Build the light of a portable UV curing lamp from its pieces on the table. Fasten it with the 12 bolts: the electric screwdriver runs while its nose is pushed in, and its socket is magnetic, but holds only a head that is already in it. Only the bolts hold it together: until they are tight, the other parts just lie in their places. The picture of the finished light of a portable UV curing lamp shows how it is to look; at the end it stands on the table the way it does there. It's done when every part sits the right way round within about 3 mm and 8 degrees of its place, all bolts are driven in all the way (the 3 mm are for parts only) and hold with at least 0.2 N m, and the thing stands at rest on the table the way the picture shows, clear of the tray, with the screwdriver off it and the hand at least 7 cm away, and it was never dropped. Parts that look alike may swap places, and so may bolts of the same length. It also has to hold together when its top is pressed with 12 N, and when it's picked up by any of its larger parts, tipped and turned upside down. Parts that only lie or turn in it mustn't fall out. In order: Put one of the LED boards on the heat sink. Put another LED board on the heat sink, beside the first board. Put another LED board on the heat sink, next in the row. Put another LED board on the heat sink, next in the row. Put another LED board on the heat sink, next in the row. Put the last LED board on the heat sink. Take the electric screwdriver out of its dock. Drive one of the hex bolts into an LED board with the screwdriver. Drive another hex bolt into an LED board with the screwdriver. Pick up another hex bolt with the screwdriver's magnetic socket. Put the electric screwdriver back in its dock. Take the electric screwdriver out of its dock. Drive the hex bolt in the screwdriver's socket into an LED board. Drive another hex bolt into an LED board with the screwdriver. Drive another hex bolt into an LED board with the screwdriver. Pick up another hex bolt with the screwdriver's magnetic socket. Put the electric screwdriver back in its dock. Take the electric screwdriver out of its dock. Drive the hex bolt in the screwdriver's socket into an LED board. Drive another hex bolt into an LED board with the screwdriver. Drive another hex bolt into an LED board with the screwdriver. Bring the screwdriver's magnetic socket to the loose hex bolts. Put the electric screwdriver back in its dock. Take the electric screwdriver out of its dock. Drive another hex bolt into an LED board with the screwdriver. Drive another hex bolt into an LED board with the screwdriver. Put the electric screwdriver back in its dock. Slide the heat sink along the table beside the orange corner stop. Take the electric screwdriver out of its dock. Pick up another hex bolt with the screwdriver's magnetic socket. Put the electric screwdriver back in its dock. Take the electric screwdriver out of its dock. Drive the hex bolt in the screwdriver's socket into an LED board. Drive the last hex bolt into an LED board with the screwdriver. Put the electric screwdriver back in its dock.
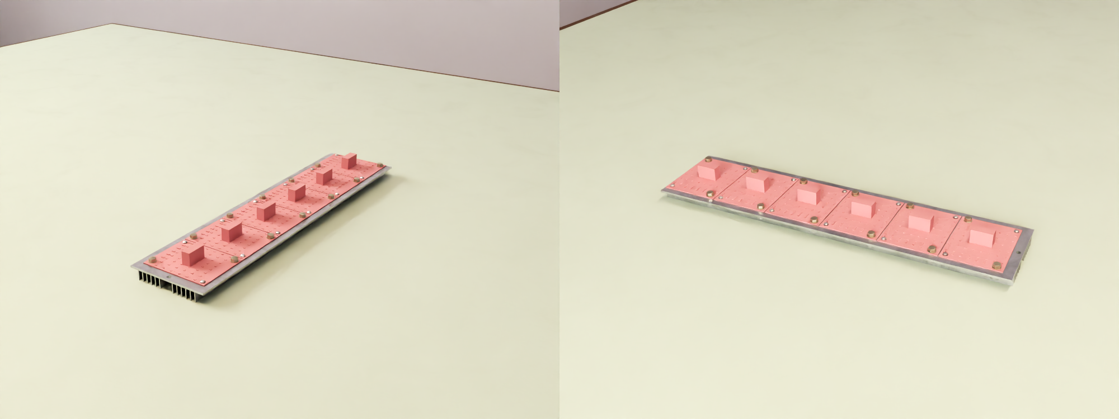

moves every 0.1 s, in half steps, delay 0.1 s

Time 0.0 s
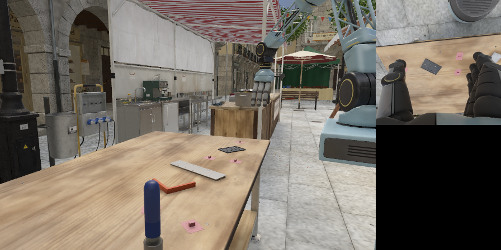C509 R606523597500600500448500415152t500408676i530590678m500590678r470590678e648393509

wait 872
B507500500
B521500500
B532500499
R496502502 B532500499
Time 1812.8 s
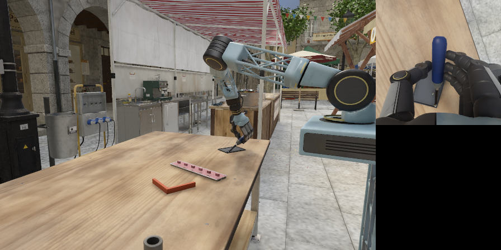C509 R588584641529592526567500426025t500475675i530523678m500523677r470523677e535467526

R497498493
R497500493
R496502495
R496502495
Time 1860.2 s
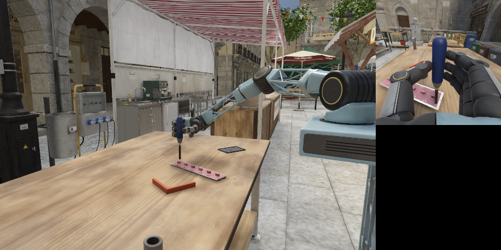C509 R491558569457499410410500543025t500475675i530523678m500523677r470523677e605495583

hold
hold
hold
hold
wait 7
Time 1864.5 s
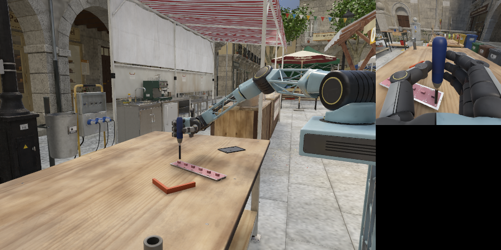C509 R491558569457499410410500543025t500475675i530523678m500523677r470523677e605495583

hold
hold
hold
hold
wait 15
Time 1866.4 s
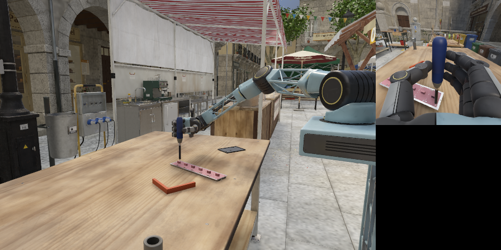C509 R491558569457499410410500543025t500475675i530523678m500523677r470523677e605495583

hold
hold
hold
hold
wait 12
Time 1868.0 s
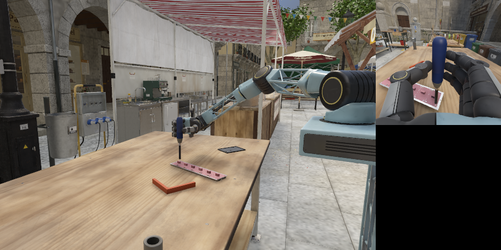C509 R491558569457499410410500543025t500475675i530523678m500523677r470523677e605495583

hold
hold
hold
hold
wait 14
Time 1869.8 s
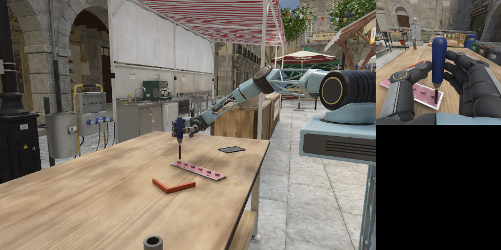C509 R491558569457499410410500543025t500475675i530523678m500523677r470523677e605495583

hold
hold
hold
hold
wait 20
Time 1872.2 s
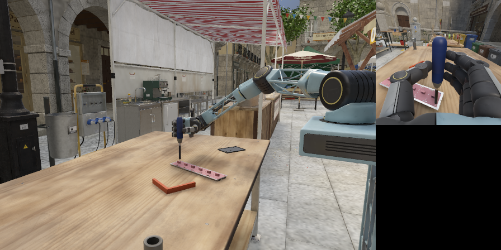C509 R491558569457499410410500543025t500475675i530523678m500523677r470523677e605495583

hold
hold
hold
hold
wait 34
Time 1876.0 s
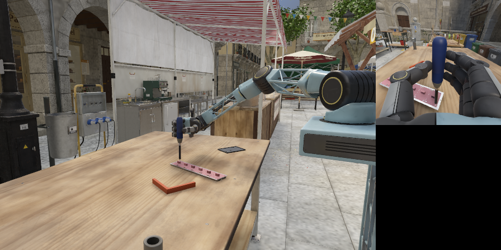C509 R491558569457499410410500543025t500475675i530523678m500523677r470523677e605495583

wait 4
R502500501
R502504501
R502506501
R500506500
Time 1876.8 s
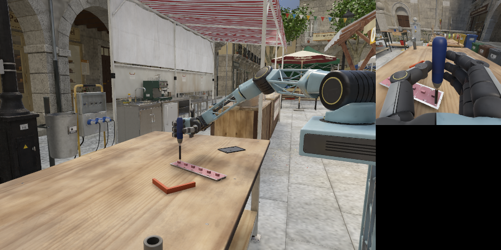C509 R491558569457499410410500543025t500475675i530523678m500523677r470523677e605495583

R500506500
R500506500
R500498500i500486495
hold
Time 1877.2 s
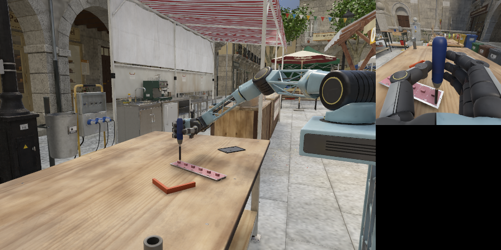C509 R491559570457499410410500543025t500475675i530523678m500523677r470523677e604496583

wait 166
R500498500
R502494501
hold
hold
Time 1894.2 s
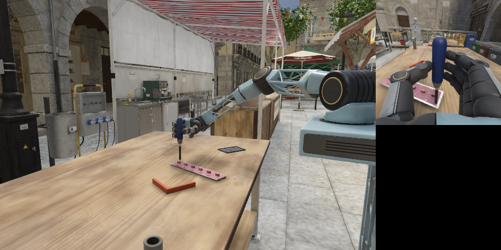C509 R491559570457499410410500543025t500475675i530523678m500523677r470523677e604496583

hold
R500502500
R500504500
R501506498
R501504498
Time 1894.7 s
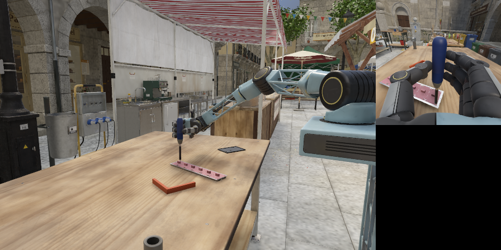C509 R491559570457499410410500543025t500475675i530523678m500523677r470523677e604496583

R500498500
hold
hold
hold
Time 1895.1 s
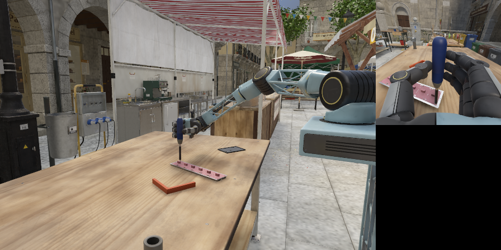C509 R491559570457499410410500543025t500475675i530523678m500523677r470523677e604496583

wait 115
Ri500487496
hold
hold
hold
hold
hold
hold
hold
hold
hold
hold
hold
hold
hold
hold
hold
hold
hold
hold
hold
hold
hold
hold
hold
hold
hold
hold
hold
hold
hold
hold
hold
hold
hold
hold
hold
hold
hold
hold
hold
hold
hold
hold
hold
hold
hold
hold
R501498498
R501496498
R501496498
R501496498
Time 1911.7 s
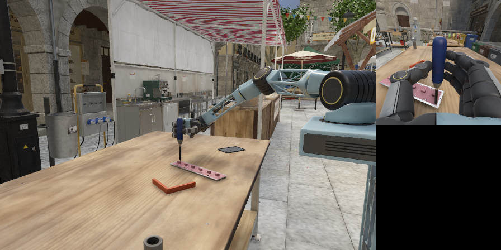C509 R491559570457499410410500543025t500475675i530523678m500523677r470523677e605496583

R501498498
R503502499
R503504499
R501506498
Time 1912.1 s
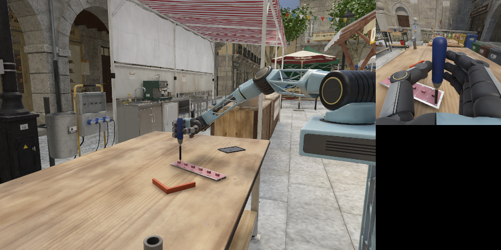C509 R492559569457499410410500543025t500475675i530523678m500523677r470523677e605495583

R500506500
R500506500
hold
R501498498
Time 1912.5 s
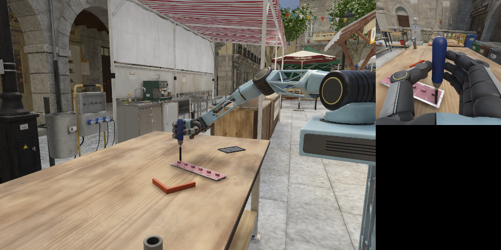C509 R492560569457499410410500543025t500475675i530523678m500523677r470523677e605496583

R500498500
hold
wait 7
R500502500
R500504500
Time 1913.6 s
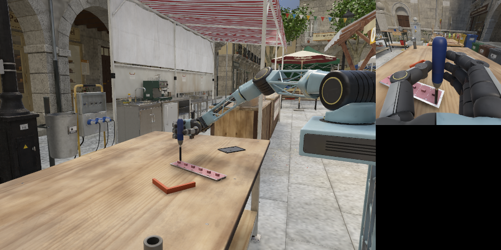C509 R492560569457499410410500543025t500475675i530523678m500523677r470523677e605496583

R500508500
hold
R500506500
hold
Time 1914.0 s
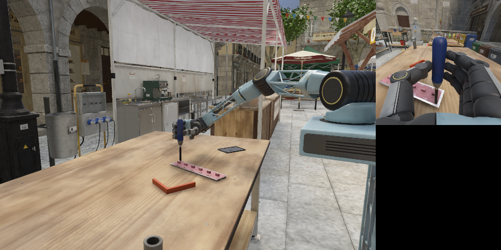C509 R492561570457499410410500543025t500475675i530523678m500523677r470523677e604497583

R500506500
hold
hold
R500506500
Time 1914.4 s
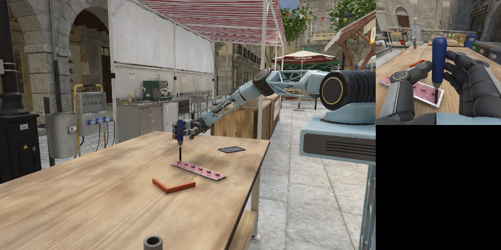C509 R492561570457499410410500543025t500475675i530523678m500523677r470523677e604497583

hold
R500508500
hold
hold
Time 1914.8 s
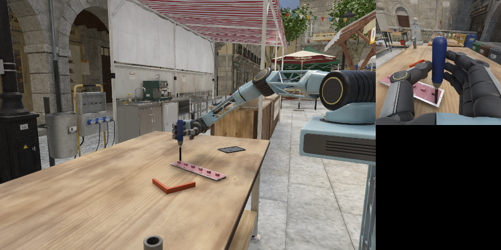C509 R492561570457499410410500543025t500475675i530523678m500523677r470523677e604497583

hold
hold
hold
R501508498
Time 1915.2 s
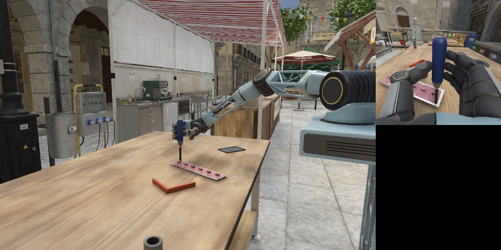C509 R492561570457499410410500543025t500475675i530523678m500523677r470523677e604498583

hold
R500506500
R500506500
hold
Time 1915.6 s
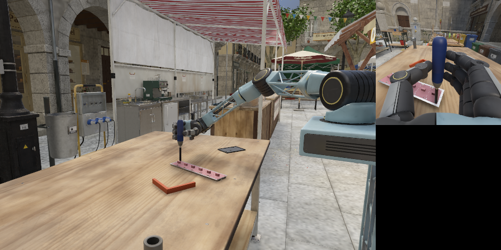C509 R492562570457499410410500543025t500475675i530523678m500523677r470523677e604498583

R500508500
hold
hold
hold
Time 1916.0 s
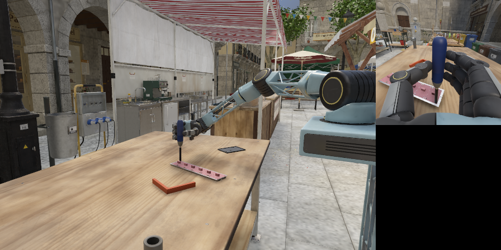C509 R492562570457499410410500543025t500475675i530523678m500523677r470523677e604498583

hold
R500508500
hold
hold
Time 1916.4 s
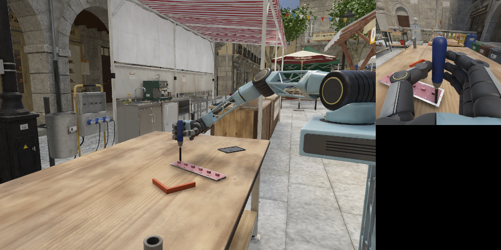C509 R492562570457499410410500543025t500475675i530523678m500523677r470523677e604498583

hold
hold
R500508500
Ri500485495m500486495
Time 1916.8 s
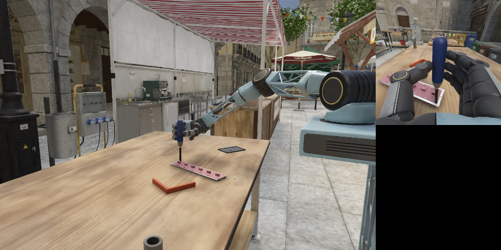C509 R492562570457499410410500543025t500476675i530525679m500524678r470524678e604498583

Rt500521492i500483494m500484494r500484494
R500508500
hold
Rt500523491i500486495m500485495
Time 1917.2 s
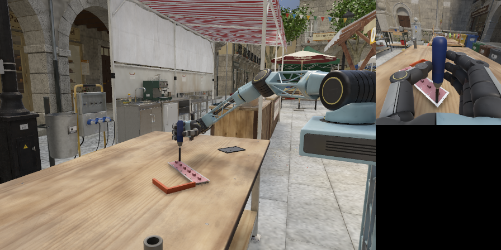C509 R492562569457499410410500543025t500475675i530523678m500524678r470524678e603498583

Rm500486495
hold
R500508500
hold
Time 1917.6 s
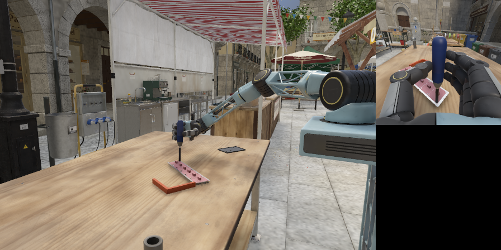C509 R492562569457499410410500543025t500475675i530523678m500523678r470524678e604498583

hold
Rr500485495
hold
hold
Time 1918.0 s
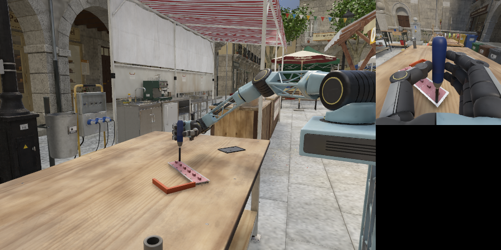C509 R492562569457499410410500543025t500475675i530523678m500523678r470524678e604498583

hold
R502510501
hold
R500508500
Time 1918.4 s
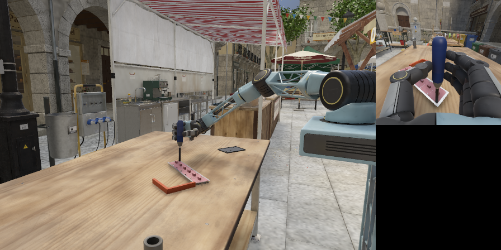C509 R492562570457499410410500543025t500475675i530523678m500523678r470524678e604498583

hold
hold
hold
hold
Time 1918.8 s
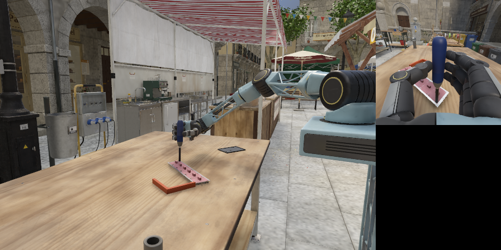C509 R492562570457499410410500543025t500475675i530523678m500523678r470524678e604498583

hold
hold
hold
hold
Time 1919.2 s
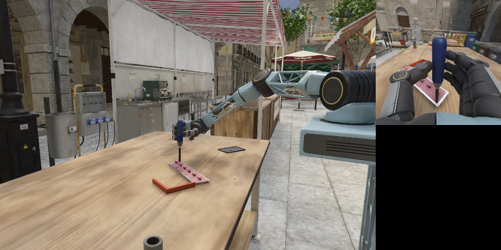C509 R492562570457499410410500543025t500475675i530523678m500523678r470524678e604498583

hold
hold
hold
hold
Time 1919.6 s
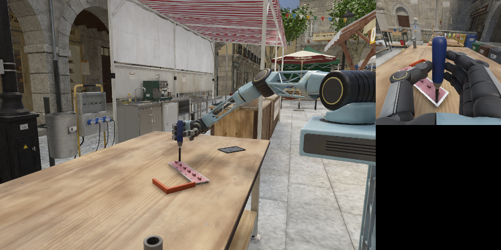C509 R492562570457499410410500543025t500475675i530523678m500523678r470524678e604498583

Rt500523491
hold
hold
hold
hold
hold
hold
hold
hold
hold
hold
hold
hold
hold
hold
hold
hold
hold
hold
hold
hold
hold
hold
Rr500485494
hold
hold
hold
Rr500485495
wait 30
